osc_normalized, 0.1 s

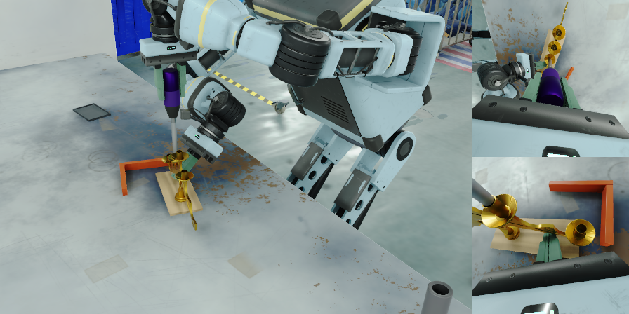R 518 6 781, 72 3 -69, 3 -100 -1, 0. L 540 44 1020, 0 2 -100, 99 -17 -1, 36. Base. Camera 1000 1012 1442, -48 -73 -48, -84 54 1

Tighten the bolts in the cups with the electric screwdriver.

[0.000, 0.000, 0.000, 0.000, 0.000, 0.000, 0.91, -0.002, -0.003, -0.002, 0.000, 0.000, 0.000, 0.99, 0.000, 0.000, 0.000]
